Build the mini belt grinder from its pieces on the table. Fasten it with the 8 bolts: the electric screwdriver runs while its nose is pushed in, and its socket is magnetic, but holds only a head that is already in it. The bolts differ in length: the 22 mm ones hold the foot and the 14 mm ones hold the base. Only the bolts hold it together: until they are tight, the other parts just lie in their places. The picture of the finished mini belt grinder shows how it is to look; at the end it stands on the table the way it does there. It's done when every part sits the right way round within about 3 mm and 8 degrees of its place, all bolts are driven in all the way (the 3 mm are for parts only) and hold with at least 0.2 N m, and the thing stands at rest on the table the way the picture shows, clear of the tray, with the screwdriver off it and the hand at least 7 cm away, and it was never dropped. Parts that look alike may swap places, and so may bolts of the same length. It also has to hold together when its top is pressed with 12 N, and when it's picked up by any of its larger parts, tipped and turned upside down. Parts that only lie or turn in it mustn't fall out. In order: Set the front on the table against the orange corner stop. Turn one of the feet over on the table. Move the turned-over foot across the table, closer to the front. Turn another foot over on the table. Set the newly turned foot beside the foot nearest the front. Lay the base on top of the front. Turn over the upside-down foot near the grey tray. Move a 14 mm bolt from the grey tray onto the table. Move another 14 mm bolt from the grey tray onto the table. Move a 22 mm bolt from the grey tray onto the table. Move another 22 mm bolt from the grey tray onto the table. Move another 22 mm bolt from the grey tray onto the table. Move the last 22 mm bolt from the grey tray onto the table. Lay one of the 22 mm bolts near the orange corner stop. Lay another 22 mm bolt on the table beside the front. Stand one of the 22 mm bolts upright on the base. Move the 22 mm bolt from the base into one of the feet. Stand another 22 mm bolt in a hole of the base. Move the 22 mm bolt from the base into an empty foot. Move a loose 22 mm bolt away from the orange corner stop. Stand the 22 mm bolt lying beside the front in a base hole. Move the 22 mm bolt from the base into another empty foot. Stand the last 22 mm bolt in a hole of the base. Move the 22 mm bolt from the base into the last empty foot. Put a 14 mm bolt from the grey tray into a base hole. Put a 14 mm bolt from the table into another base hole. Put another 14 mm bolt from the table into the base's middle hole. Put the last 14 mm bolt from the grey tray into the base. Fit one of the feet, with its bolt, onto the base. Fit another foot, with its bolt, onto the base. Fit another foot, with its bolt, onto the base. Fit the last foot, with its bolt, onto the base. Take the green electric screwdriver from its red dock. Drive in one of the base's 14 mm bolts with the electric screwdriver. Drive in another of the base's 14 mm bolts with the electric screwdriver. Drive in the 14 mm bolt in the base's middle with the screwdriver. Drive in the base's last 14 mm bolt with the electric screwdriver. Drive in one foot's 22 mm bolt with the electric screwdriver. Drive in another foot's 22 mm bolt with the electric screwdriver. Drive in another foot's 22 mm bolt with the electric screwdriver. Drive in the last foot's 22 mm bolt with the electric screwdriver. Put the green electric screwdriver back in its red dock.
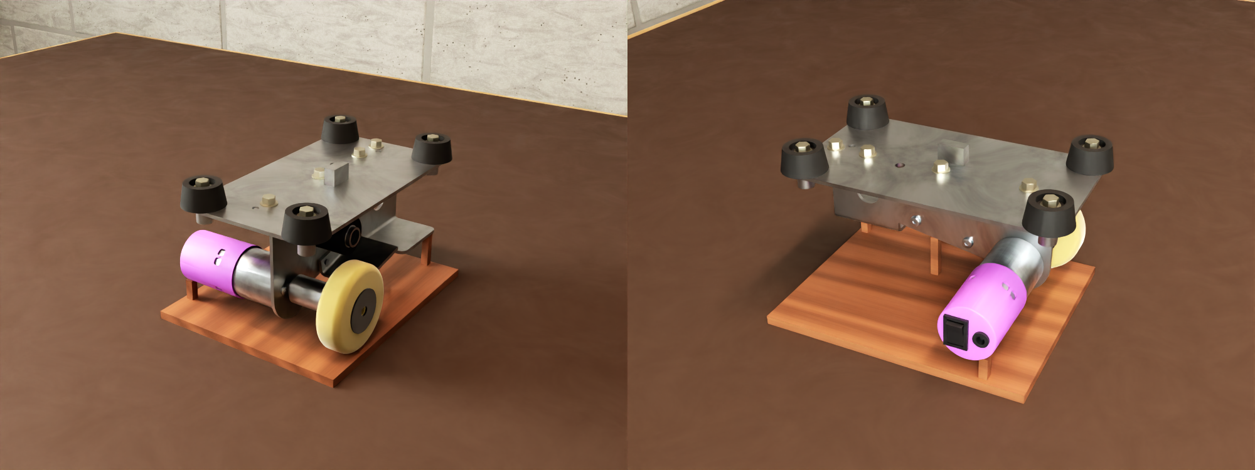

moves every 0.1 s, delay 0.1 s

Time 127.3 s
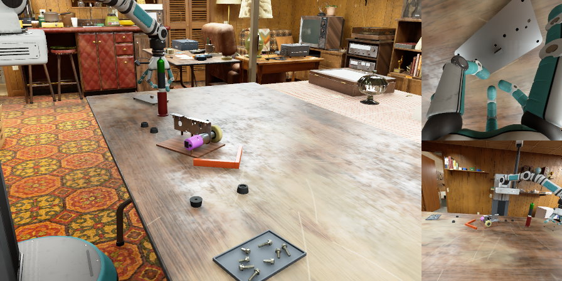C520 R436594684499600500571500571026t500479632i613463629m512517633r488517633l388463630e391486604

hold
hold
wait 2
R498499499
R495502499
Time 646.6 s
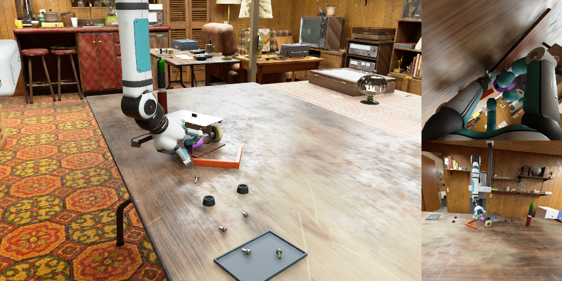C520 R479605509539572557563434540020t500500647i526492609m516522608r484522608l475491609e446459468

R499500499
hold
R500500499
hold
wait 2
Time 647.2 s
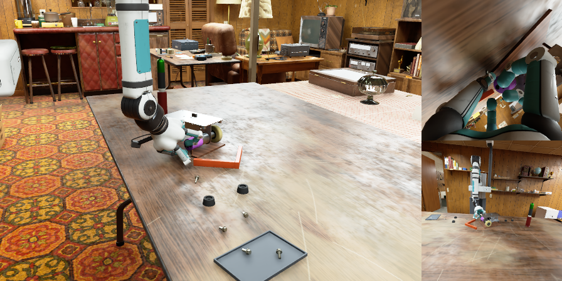C520 R479605509539572557563434540020t500500647i526492609m516522608r484522608l475491609e446459468

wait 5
R499500498
R498500498
R497500498
R496499498
R496500498
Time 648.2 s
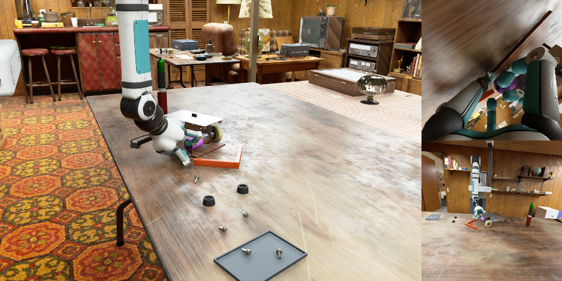C520 R479606509539572557563434540020t500500647i526492609m516522608r484522608l475491609e446459468

R496500497
R495500497
R494500497t500499500
R493500497t500500499
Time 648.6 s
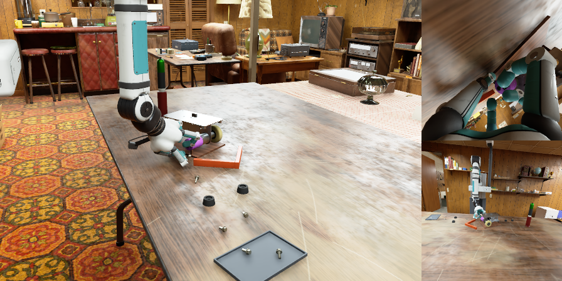C520 R477606508539572557563434540020t500500647i526492609m516522608r484522608l475491609e446459468

R493500497
R493499496
R492499496
R492500496
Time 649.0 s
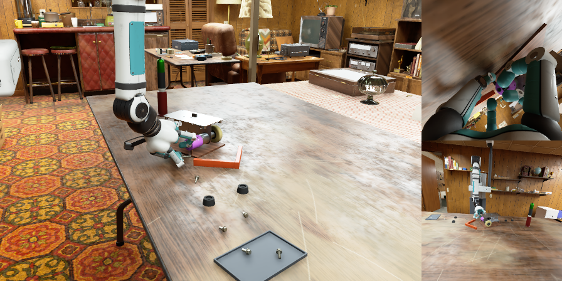C520 R475606507539572557563434540021t500500646i526492609m516522608r484522608l475491609e446459468

R492500496
R492500496
R492500496
R492500496
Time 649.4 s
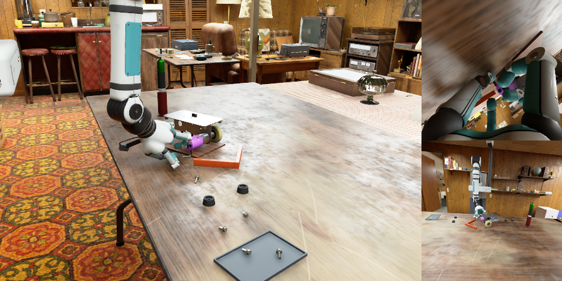C520 R471607505539572557563434540021t500500646i526492609m516522608r484522608l475491609e445460469

R492500497
R492500497
R493500496
R494499496
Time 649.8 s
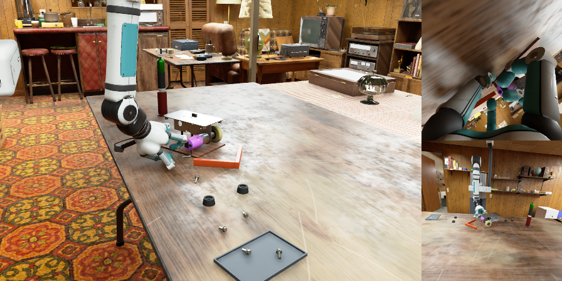C520 R468607504539572557563434540021t500500646i526492609m516522608r484522608l475491609e445460469

R494499497
R495500497
R496500497
hold
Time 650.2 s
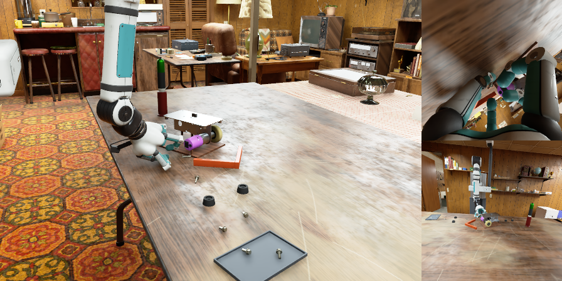C520 R465607503539572557563434540021t500500646i526492609m516522608r484522608l475491609e445460470

R499499499
hold
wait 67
R500497499
R501492500
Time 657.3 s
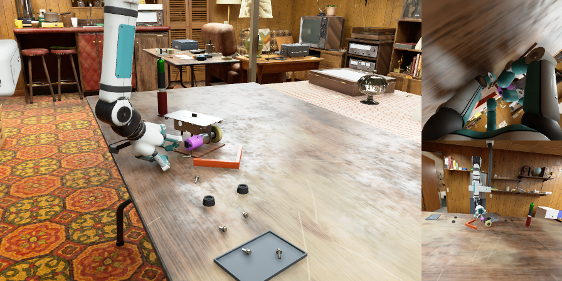C520 R465607503539572557563434540021t500500646i526492609m516522608r484522608l475491609e445461470

R505490501
R509492502
R513496502
R513498503
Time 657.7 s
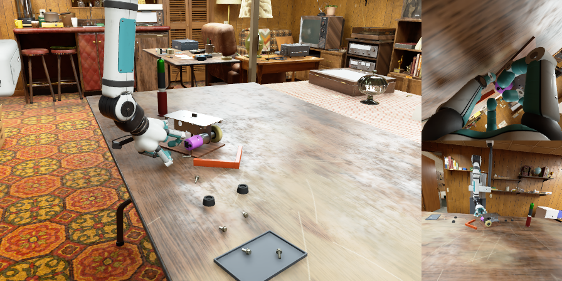C520 R468604504539572557563433540021t500500646i526492609m516522608r484522608l475491609e444457469

R513499503
R513499503
R513500503
R514500503
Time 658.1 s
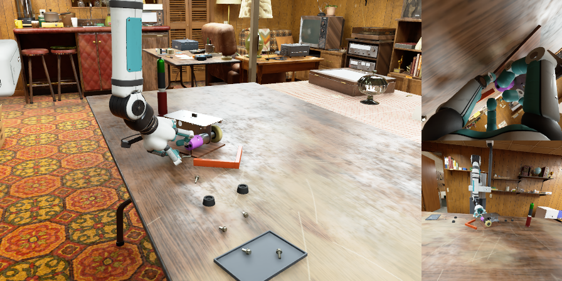C520 R474604506539572557563433540021t500500646i526492609m516522608r484522608l475491609e445457467

R512500503
R508500501
R504500500
R504500500
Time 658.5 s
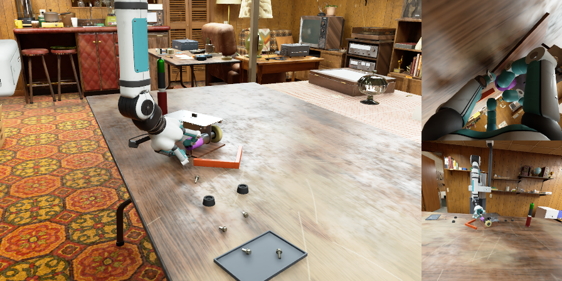C520 R478605507539572557563434540021t500500646i526492609m516522608r484522608l475491609e446458467

R503499501
R501499500
hold
hold
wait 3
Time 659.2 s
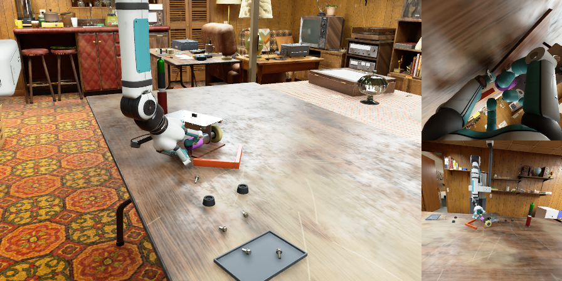C520 R479605508539572557563434540021t500500646i526492609m516522608r484522608l475491609e446458467

hold
R500500499
hold
R500500499
hold
R499500499
R499500499
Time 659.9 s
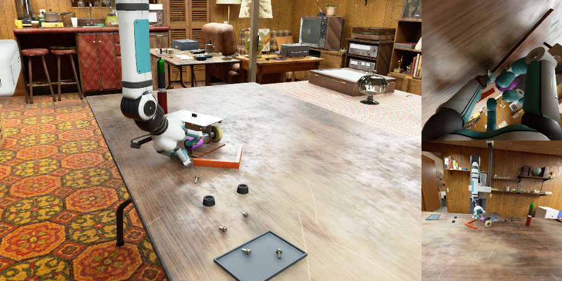C520 R479605508539572557563434540021t500500646i526492609m516522608r484522608l475491609e446459467

hold
R500500499
hold
hold
hold
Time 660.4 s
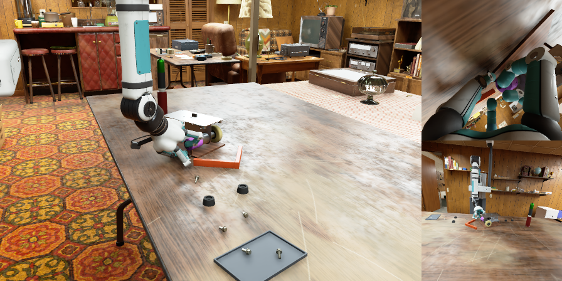C520 R479606508539572557563434540021t500500646i526492609m516522608r484522608l475491609e446459467

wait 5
R499500499
hold
R500500499
R500500499
hold
R500500499
